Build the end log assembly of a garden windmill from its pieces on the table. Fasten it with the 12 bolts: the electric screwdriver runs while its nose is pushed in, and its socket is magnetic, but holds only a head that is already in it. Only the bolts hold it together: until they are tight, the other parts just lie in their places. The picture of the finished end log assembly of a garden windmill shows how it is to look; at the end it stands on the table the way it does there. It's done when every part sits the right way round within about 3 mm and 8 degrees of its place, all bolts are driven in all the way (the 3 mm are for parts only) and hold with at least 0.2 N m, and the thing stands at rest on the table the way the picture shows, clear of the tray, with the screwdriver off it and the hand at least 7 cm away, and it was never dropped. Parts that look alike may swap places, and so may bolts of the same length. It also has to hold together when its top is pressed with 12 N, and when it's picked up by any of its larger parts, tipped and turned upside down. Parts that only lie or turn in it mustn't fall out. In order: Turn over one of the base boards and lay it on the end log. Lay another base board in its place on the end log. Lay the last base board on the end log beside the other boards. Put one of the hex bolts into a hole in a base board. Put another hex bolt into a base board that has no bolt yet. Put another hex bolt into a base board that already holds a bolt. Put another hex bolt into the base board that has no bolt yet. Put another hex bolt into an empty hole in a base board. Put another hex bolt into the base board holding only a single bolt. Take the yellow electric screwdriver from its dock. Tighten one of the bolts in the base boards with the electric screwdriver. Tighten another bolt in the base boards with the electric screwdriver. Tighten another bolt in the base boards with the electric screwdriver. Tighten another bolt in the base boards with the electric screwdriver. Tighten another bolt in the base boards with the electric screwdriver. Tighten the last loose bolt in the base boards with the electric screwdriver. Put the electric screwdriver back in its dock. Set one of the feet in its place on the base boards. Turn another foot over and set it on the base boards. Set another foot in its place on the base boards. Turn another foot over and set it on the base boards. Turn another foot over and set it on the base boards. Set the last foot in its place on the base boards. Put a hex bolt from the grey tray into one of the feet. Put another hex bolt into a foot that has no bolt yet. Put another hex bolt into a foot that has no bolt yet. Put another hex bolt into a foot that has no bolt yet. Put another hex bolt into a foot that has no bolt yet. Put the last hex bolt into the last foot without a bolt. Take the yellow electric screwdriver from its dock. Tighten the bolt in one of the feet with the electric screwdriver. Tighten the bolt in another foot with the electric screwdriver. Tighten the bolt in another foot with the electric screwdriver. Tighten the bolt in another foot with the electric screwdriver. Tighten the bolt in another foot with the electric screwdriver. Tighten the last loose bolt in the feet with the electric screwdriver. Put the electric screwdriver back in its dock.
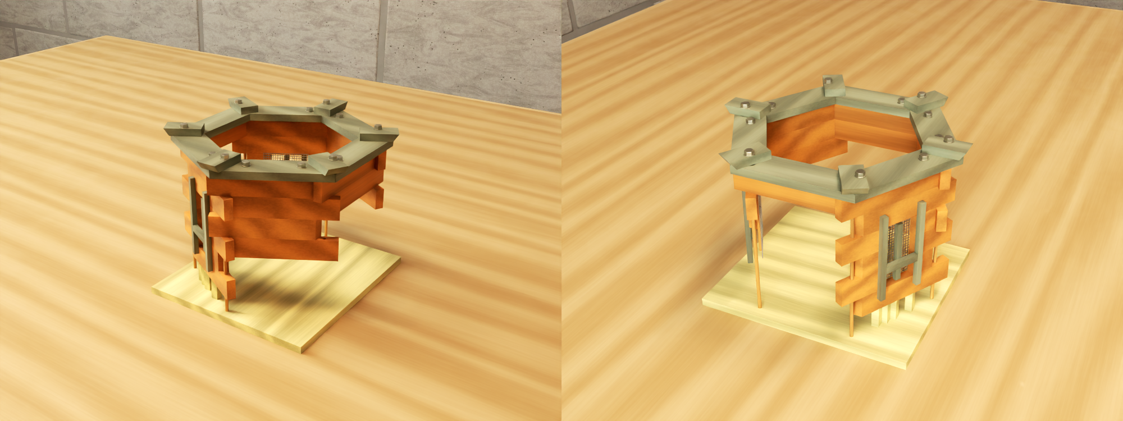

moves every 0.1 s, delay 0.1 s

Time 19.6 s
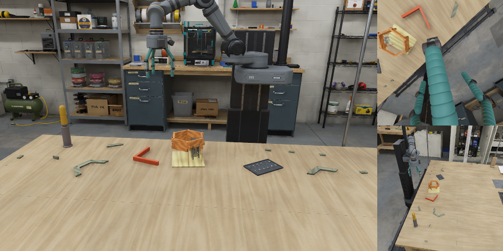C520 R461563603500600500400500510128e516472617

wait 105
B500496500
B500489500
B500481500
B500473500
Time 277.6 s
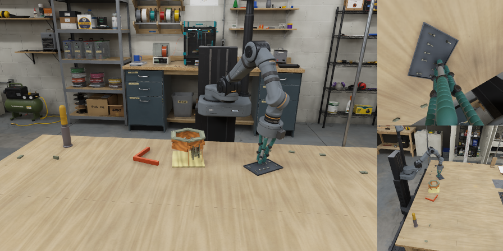C520 R582646540490599514401491489014e574530565

R488488490501500500496
R490497492
R495503495
hold
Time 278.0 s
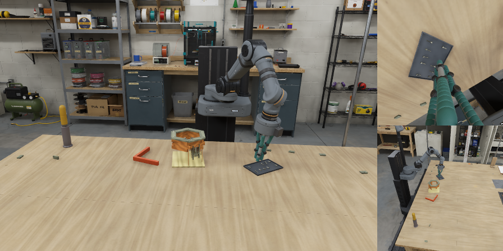C520 R578642536490598515401492489013e570528565

hold
hold
R500500500
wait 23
R502501502500499501500
R505503504500498501500
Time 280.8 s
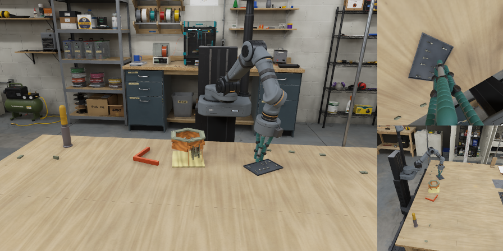C520 R578643536490598515401491489012e570529565

R508504506500497500500
R508504506500497500500
R506504504500497500500
R505505502500498500500
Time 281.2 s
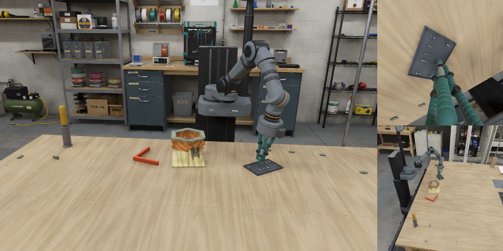C520 R581644538489598514402491485012e573529565

R503505501
R502504501
hold
hold
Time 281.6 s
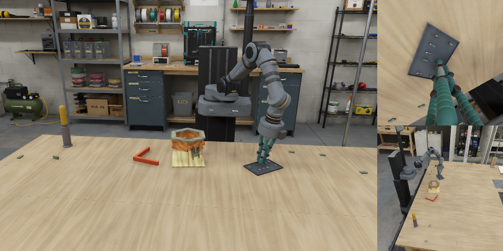C520 R582646539488598514402491484012e574530565

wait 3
R500501500
R500502500
R500503500
R500503500
R500502500
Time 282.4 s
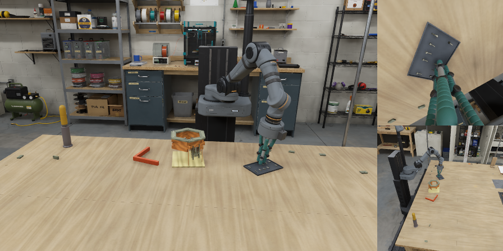C520 R582647539488598514402491484012e574531565

R500502500
R500502500
R499502499
R499502499
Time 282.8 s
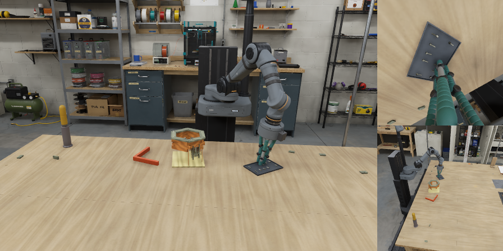C520 R582648539488598514402491484012e575531564

R500502500
R500500500
hold
hold
